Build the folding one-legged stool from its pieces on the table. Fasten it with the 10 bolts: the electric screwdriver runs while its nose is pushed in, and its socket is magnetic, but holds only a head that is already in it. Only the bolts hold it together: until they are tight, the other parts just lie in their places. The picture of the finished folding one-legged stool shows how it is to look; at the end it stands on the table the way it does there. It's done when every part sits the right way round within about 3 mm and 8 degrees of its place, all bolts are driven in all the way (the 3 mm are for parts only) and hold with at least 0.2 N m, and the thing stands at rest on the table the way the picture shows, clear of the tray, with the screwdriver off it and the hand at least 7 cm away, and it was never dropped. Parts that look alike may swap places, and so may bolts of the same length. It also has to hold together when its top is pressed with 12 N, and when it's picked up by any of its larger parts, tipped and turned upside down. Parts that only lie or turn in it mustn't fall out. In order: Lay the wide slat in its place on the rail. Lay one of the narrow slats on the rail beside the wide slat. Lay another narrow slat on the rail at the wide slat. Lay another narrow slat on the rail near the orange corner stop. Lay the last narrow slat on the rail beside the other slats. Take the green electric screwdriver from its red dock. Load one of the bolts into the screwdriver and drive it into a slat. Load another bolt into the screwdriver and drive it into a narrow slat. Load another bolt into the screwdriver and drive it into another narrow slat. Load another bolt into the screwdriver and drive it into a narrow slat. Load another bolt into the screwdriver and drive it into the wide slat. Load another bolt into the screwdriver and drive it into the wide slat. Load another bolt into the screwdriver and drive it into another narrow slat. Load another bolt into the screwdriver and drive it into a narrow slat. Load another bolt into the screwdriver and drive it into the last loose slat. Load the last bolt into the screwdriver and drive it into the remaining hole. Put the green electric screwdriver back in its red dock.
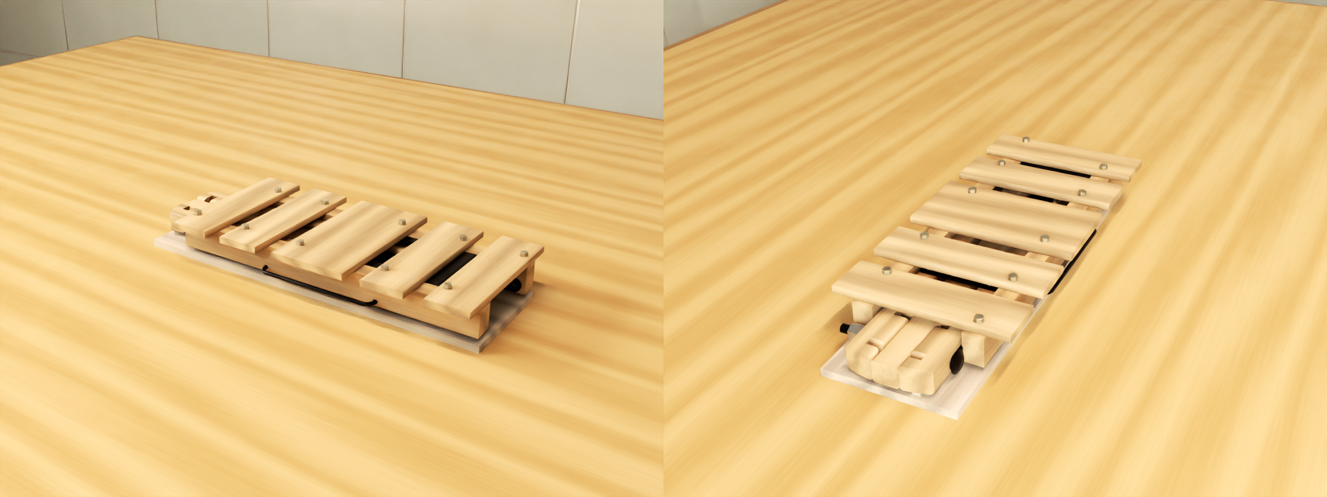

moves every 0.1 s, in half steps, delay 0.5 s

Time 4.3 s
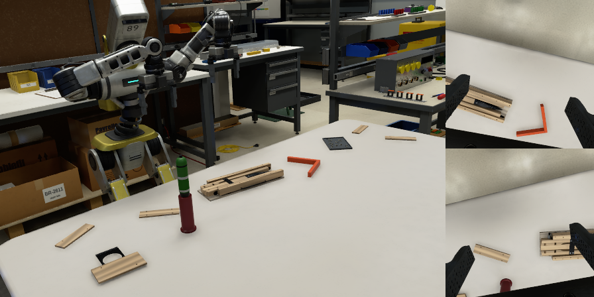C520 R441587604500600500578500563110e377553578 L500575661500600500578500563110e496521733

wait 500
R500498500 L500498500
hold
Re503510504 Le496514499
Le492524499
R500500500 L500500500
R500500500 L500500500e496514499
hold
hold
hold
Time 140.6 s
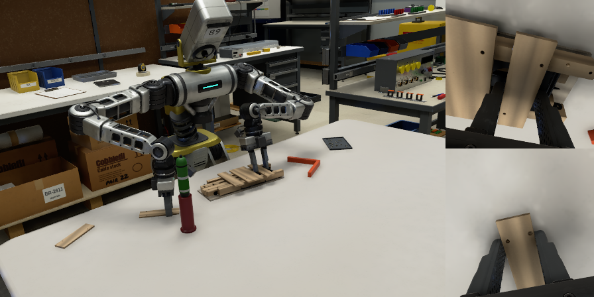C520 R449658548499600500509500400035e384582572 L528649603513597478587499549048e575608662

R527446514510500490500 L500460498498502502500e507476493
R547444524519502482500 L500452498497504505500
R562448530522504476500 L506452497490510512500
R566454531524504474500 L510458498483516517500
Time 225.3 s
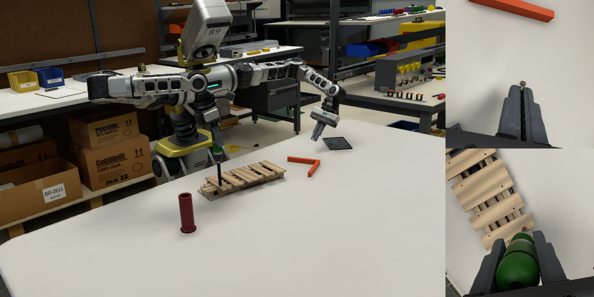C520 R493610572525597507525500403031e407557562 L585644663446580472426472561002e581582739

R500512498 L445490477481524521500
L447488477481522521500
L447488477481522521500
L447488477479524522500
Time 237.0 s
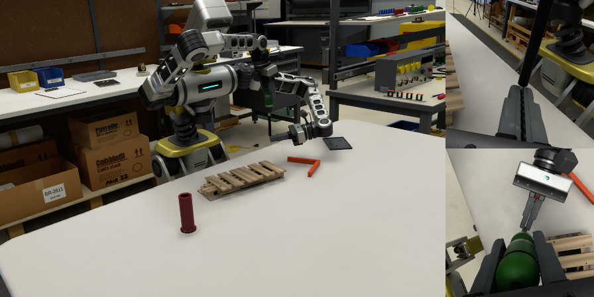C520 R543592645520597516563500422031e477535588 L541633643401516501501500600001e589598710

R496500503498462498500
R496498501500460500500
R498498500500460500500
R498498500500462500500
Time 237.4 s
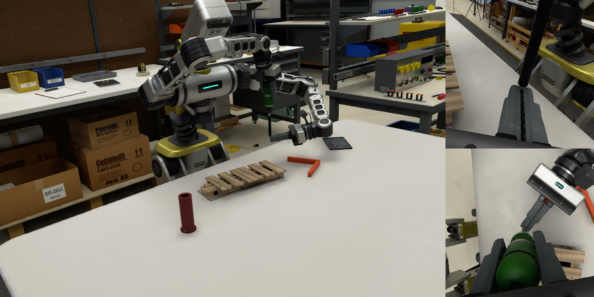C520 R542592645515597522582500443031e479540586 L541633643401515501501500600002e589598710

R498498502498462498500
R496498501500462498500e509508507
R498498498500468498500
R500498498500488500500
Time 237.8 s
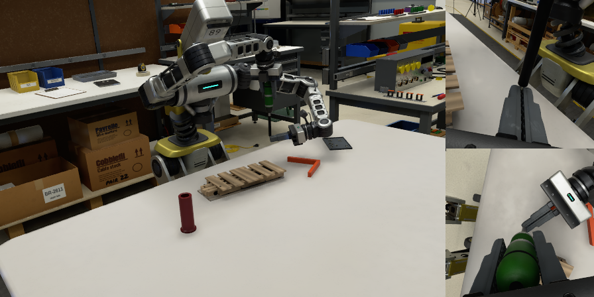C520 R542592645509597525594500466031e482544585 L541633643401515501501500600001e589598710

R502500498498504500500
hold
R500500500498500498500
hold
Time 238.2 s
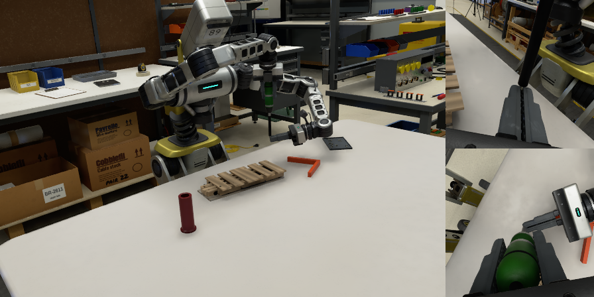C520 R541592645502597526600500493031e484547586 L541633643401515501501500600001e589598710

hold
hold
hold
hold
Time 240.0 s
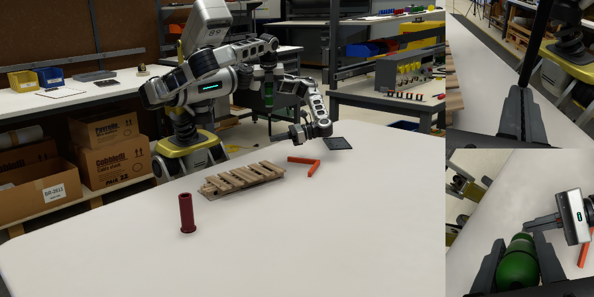C520 R541592645501597526600500495031e484547586 L541633643401515501501500600001e589598710

hold
hold
hold
hold
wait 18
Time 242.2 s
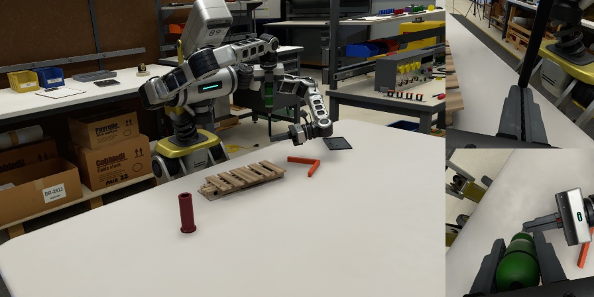C520 R541592645502597526600500495031e484547586 L541633643401515501501500600001e589598710

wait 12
L500502500500500498515
L500502500500500498513
L500500500
hold
R495490497 L511500502498500500500
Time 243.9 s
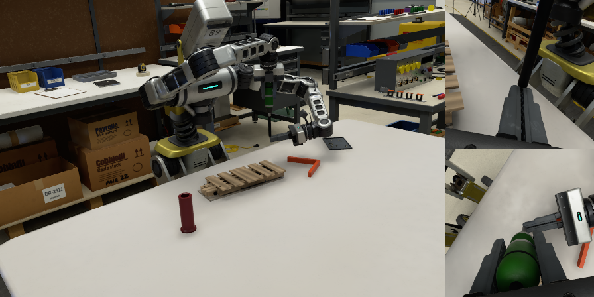C520 R541592645502597526600500495031e484547586 L541633643401515501501500600001e589598710

R488474490 L531502505496502501500
R473470474 L544504509491504497500
R451484454 L543506513480510491500
R434502434 L535506516472514489500
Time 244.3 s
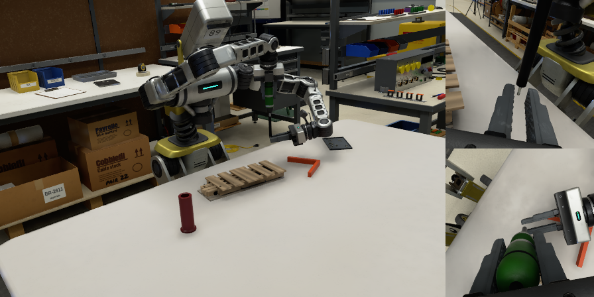C520 R541592645502597525600499495031e484547586 L541634643401516501501500600014e589598710

R425512428 L527506518469516487500
R425516428e420516435 L524506520467518487500
R426518425 L524504520467518487500
R428520423 L524504520470516489500
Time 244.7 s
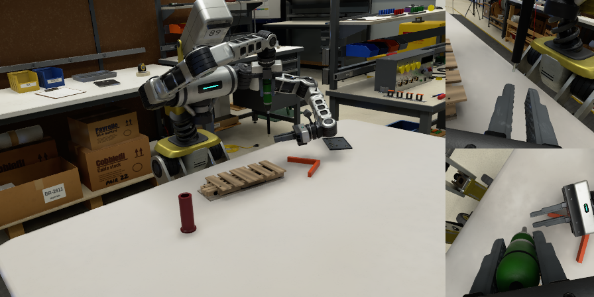C520 R535588640502597525600499495031e479545581 L548634645402519503504508600014e589598710

R426520423 L524506520470516489500
R424518426e402526462 L522506523467516487500
R423518430500500502500 L522506523467518487500
R423518432 L524506520469518487500
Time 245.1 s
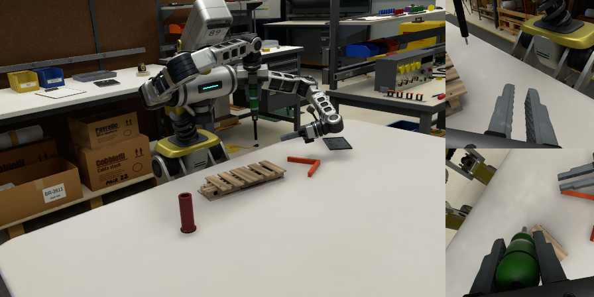C520 R520591624503597525600499494031e462549567 L554635649405529509518530594014e590596711

R425518432 L523508518470516489500
R430520435e404530494 L523506518468516489500
R437522440 L521506519467516487500e499484518
R453524453 L521506519469516487500
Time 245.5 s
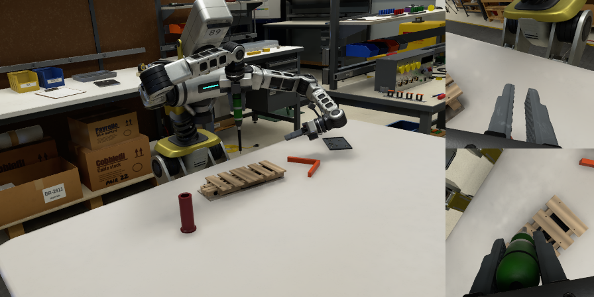C520 R504595609502597525600499494031e441555558 L559637654409540512532549581014e589595714

R473528472 L523506518469516487500
R490526488 L525506518467516487500
L525506516468516489500
L523506516470518489500
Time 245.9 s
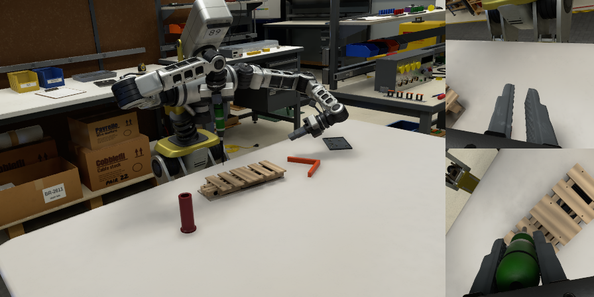C520 R490599597502597526600499494031e421562557 L563638657414549512544561566014e589593718

L523504518469518487500
L523504518469518487500
L523506518470520489500
L523504518472522489500
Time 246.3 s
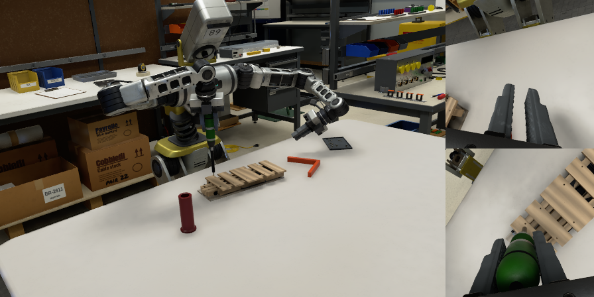C520 R485605591502597525600500495031e416566557 L568639661420560509557569544014e588590723

L525504518474522488500
L525504518474524488500
L526502520476526490500
L526502520476528490500
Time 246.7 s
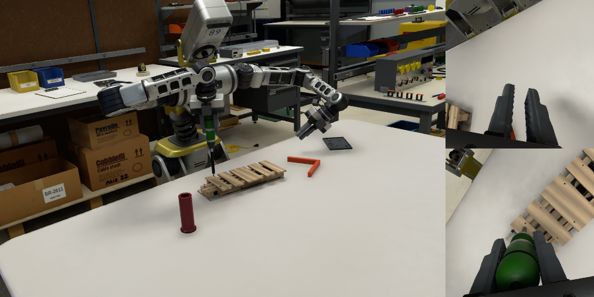C520 R485605591502597525600500495031e416566557 L573640665427568505567571519014e586588728

L526504520478528490500
L526506520480528489500
L526506522482530489500
L526506522484532489500
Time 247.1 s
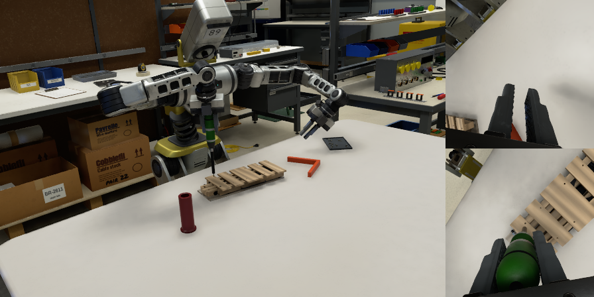C520 R485605591502597525600500494031e416566557 L579641669434575503574566490014e585586732

L524504520486534488500
L524504520486534488500
L524504520486532488500
L526504520486532488500
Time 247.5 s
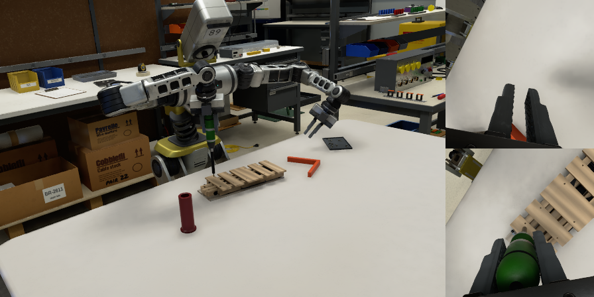C520 R485605591502597525600500494031e416566557 L585642674441580504574557464014e584585734

L528504520486534488500
L526504520488534488500
L526504520488532488500
L526504520486532488500
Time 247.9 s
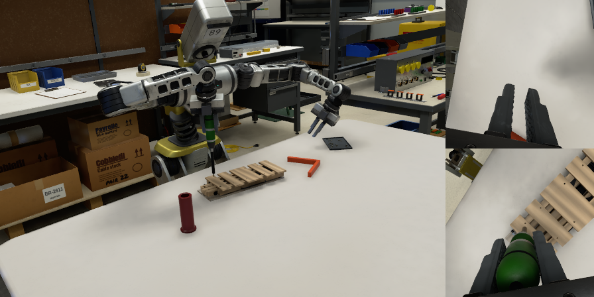C520 R485605591502597525600500494031e416566557 L590643678449586508567545441014e583584735

L526504520486534488500
L526504520486534488500
L525504518486532488500
L523504518486532488497
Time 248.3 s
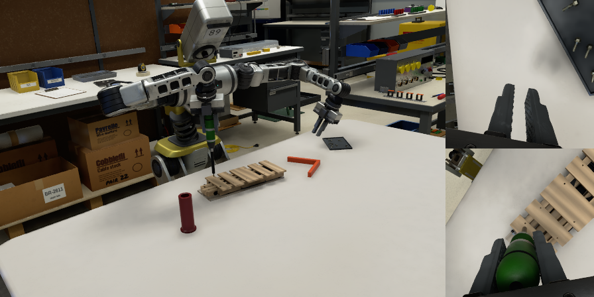C520 R485605591502597525600500494031e416566557 L595644682458590511555535424014e582583738

L523504518486534488500
L523504518488534488500
L525502518488532488500
L523502518486532488500
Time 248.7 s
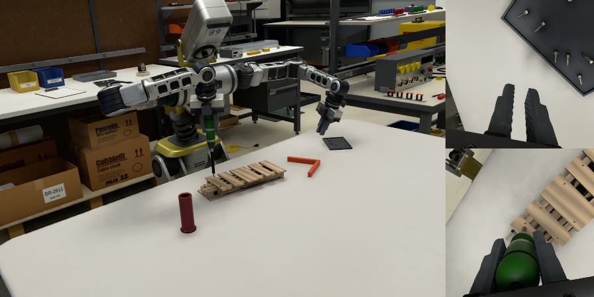C520 R485605591502597525600500494031e416566557 L601645686468594510537522410014e580580741

L523508516486530488500
L520518513490526492500
L514530508493516495500
L507530505495508497500
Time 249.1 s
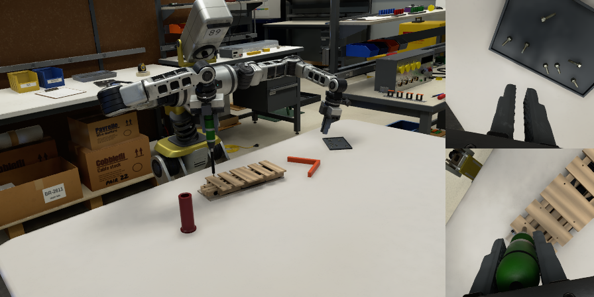C520 R485605591502597525600500494031e416566557 L606646690479598507515510402011e577578745

L503516504
L500504500
hold
hold
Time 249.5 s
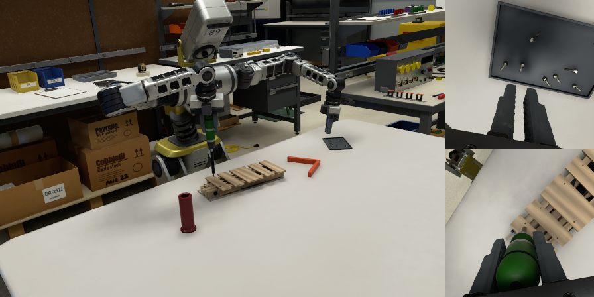C520 R485605591502597525600500494031e416566557 L611649693487599501494500400011e575576747

hold
hold
hold
hold
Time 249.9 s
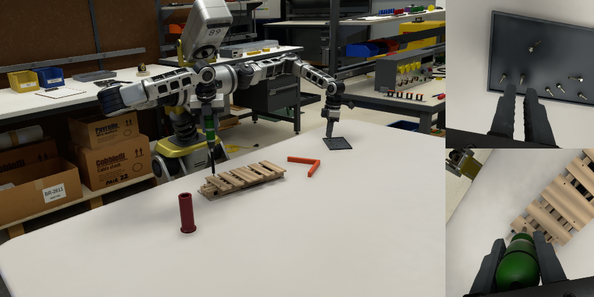C520 R485605591502597525600500494031e416566557 L611651693488599501493500400011e575576747

hold
hold
hold
hold
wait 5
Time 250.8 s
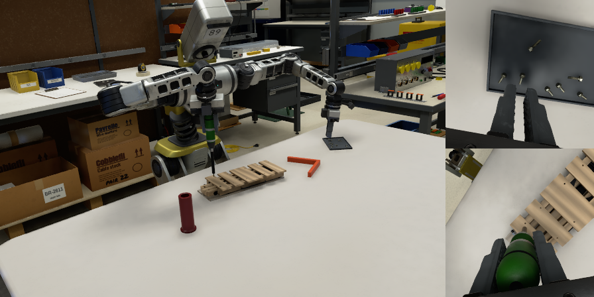C520 R485605591502597525600500494031e416566557 L611651693488599501493500400011e575576747

hold
hold
hold
hold
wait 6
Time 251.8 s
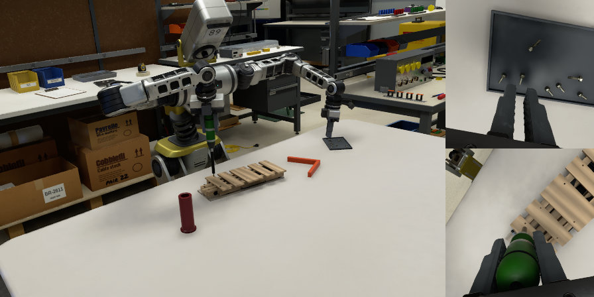C520 R485605591502597525600500494031e416566557 L611651693488599501493500400011e575576747

hold
hold
hold
hold
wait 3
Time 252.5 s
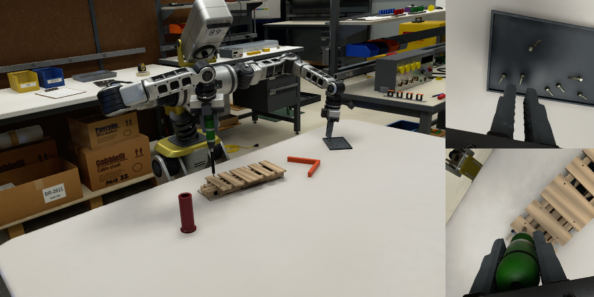C520 R485605591502597525600500494031e416566557 L611651693488599501493500400011e575576747

hold
hold
hold
hold
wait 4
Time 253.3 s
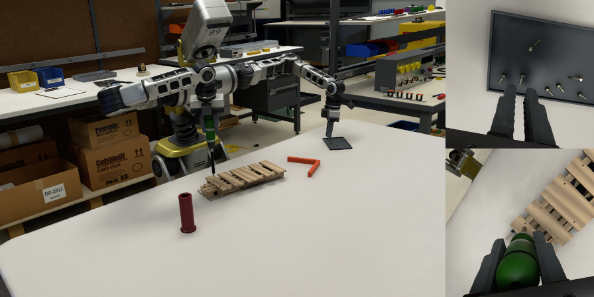C520 R485605591502597525600500494031e416566557 L611651693488599501493500400011e575576747

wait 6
R503500504 L500508500500502500500
R503502508 L498516500500506500500
R504504510 L498520502
R504504510 L498520502
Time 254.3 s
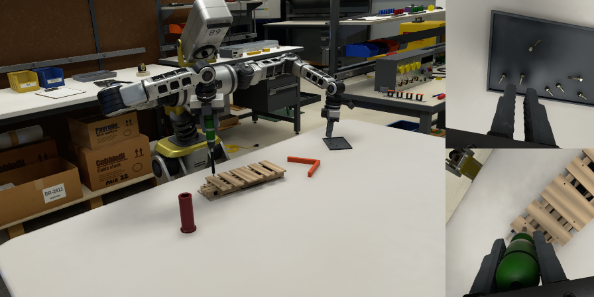C520 R485605591502597525600500494031e416566557 L611651693488599501493500400011e575576747

R503502508 L500516500
R503502504 L500512500
R500504500 L500508500
R500504500
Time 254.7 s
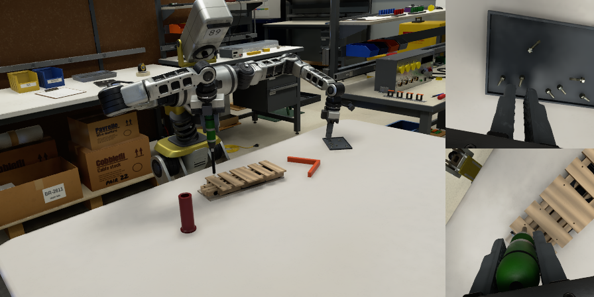C520 R486606593502597525600500494031e417566557 L611655693488599501490500400011e576577747

R500502498 L500502500
R502500498 L500502500500502500489
R502500500
R503498506
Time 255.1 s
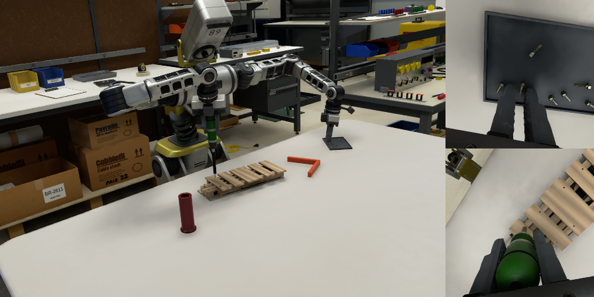C520 R486607593502597525600500495031e418566557 L611657693488599501490500400011e576577746

R499498504
R494498501
R495500495
R501500494
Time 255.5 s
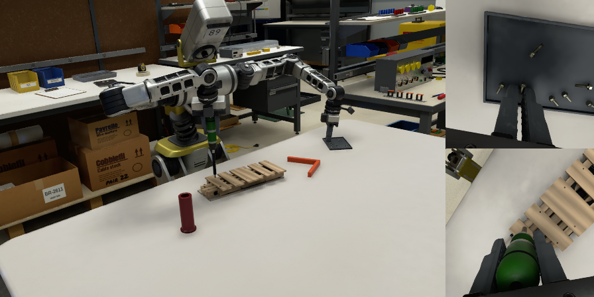C520 R486607593501597526600500494031e418566557 L611657693488599501490500401001e576577746

R504498497
R505498505
R501500504
R498502500
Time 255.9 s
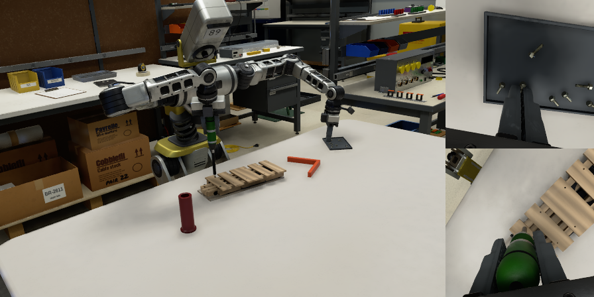C520 R485607593502597525600499495031e417566557 L611657693488599501490500401002e576577746

hold
hold
hold
hold
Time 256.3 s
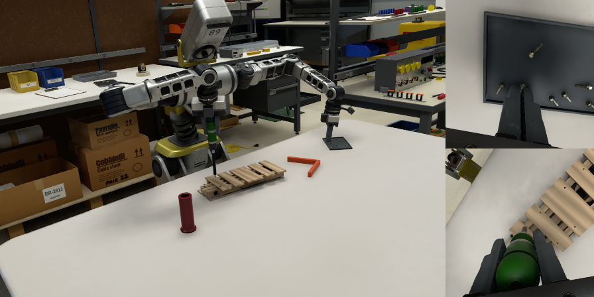C520 R486607594501597525600500494031e418566557 L611657693488599501490500401002e576577746

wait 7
R500500498 L498492498500498502500
R500504498 L495472497502496502500
R500510500 L491458495505490503500
R500512500 L484464491507478507500
R500512500 L477476484510470508500
R502514498 L472488480512468510500
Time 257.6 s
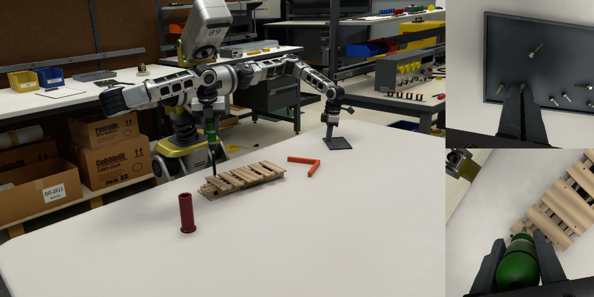C520 R486608593502597525600500495031e417567557 L610656693487599501490500400002e576577746

L473492482512466512500
R500510498 L475496482512466512500
R500510500 L474496480512466512500
L474494480514466512500
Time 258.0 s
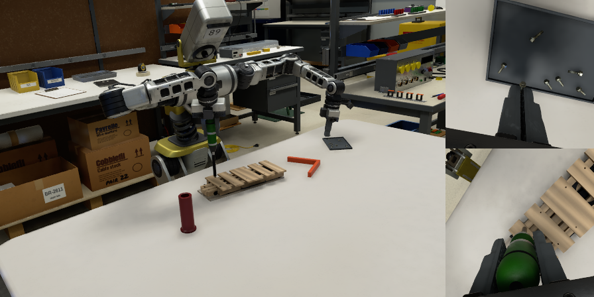C520 R486609593502597526600500494031e417567557 L607649691483599504504505400002e576577746

R500512500 L474494480514466512500
L472494480512466510500
L472494480512466510500
R500512500 L472494480512466512500
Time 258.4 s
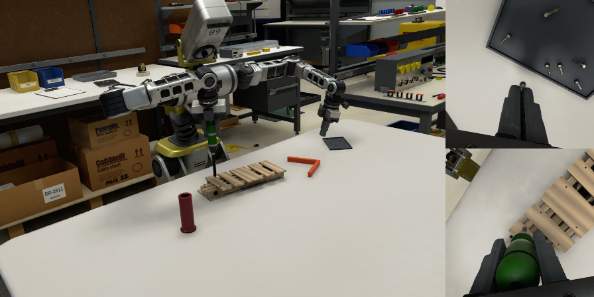C520 R486610593502597526600500494031e417568557 L601648687473596507528515405002e579579743

L474494480512466512500
L474494480512466510500
L472494480512466510500
L472494478512466512500
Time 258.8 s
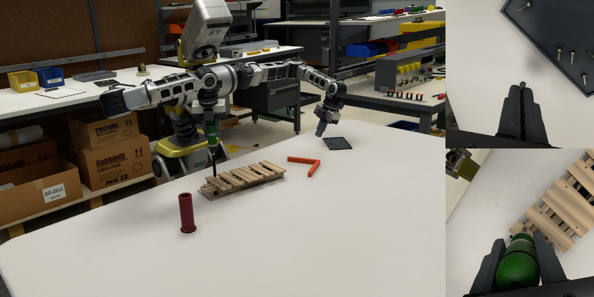C520 R486610593501597526600500494031e417568556 L596647683464593508549526417002e581582740

L472494478512466512500
L474494478512466512500
L474494478512468510500e503496495
L474496478514468510500
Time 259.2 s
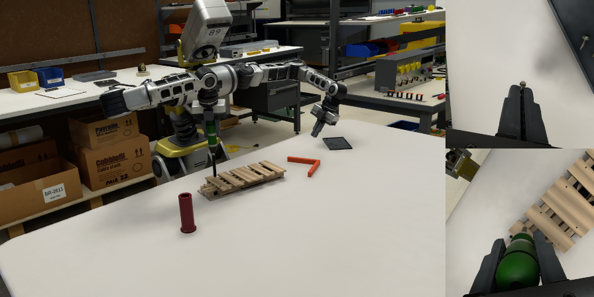C520 R486610593501597526600500494031e417568556 L589645679454588506567539437002e582583738

L474496480516466509500
R500510498 L472496480516468511500
L472494478516468511500
L472494478520470511500
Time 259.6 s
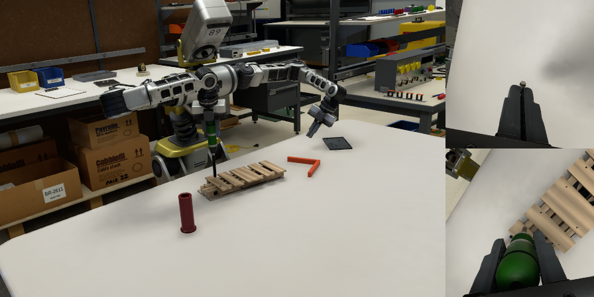C520 R486610593501597526600500494031e417568556 L583644674446584502576550459002e582584737

R500512500 L474492480522472510500
L474492480522472510500
L472494478524472512500
L472494480526474512500
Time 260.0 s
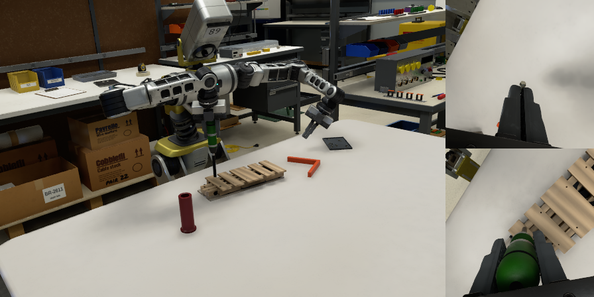C520 R486611593501597526600500494031e417567556 L577643670439579498579560485002e583584736

R500512498 L473494482526478512500
L472494480528478511500e510504478
L472496480530480511500
L474494480530480511500
